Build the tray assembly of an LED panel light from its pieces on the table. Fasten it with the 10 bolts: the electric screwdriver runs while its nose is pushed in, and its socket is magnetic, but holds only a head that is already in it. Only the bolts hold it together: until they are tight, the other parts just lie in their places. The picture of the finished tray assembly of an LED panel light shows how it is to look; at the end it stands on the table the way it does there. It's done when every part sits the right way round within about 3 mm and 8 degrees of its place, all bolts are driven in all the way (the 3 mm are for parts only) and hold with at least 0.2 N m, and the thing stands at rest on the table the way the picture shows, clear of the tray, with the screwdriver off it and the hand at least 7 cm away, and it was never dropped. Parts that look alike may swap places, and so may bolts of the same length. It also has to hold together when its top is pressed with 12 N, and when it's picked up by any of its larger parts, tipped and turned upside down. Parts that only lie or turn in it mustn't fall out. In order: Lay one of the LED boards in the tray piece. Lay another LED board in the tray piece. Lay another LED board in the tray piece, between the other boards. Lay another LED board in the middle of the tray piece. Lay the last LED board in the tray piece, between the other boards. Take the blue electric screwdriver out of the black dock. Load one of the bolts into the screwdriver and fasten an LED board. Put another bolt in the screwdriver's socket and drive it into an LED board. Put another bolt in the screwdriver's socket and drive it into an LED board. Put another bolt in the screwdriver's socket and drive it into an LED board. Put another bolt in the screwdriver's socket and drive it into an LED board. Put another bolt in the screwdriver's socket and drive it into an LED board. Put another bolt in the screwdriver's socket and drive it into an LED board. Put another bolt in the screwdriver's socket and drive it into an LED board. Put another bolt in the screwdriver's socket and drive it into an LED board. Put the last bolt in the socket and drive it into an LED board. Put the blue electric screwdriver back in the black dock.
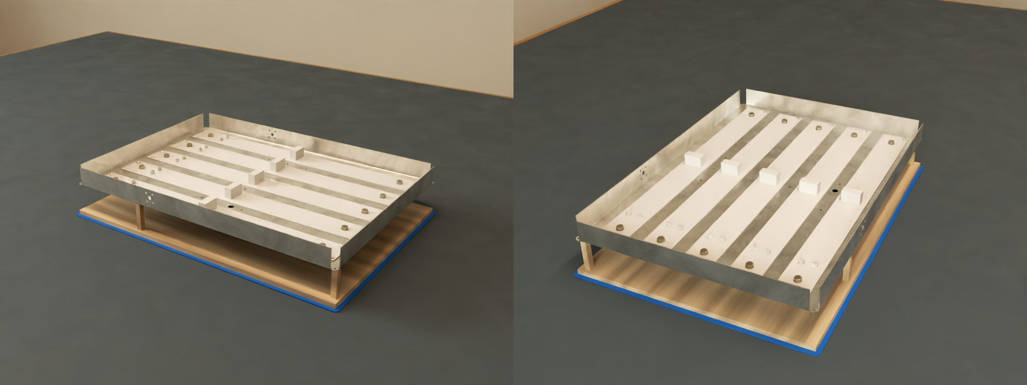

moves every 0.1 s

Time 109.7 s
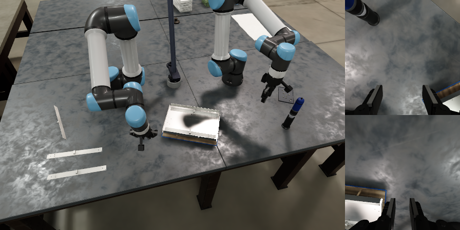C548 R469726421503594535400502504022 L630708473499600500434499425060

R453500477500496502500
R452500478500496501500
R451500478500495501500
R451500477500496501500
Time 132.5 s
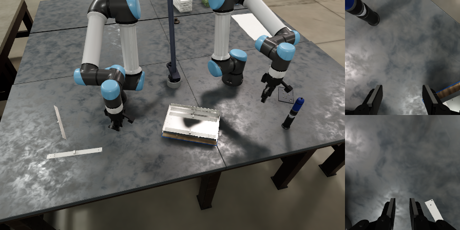C548 R436727438495599509465507407022 L630708473499600500434499425060

R451499477505524504500
R451501477505523504500
R451501478504523505500
R452501480505523505500
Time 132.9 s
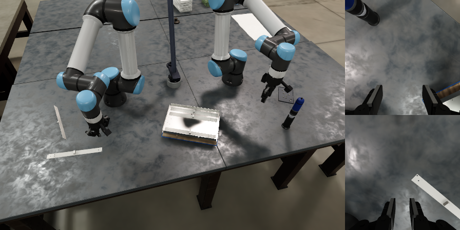C548 R412726428495598519430510429022 L630708473499600500434499425060

R453502479505523505500
R451503478505523506500
R452501478504522507500
R455501479504521507500
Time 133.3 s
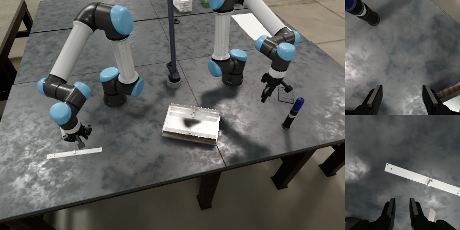C548 R393727420495596527412509454022 L630708473499600500434499425060

R462500482504517506500
R470500486503513505500
R477501489502510504500
R485501493501507503500
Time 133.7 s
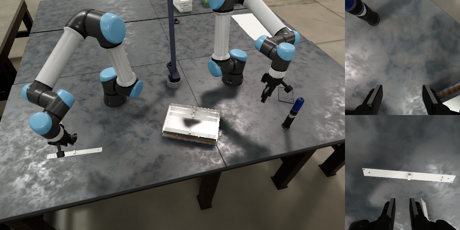C548 R377727412495594534402503479022 L630708473499600500434499425060

R491501496501505502500
R495500498
hold
hold
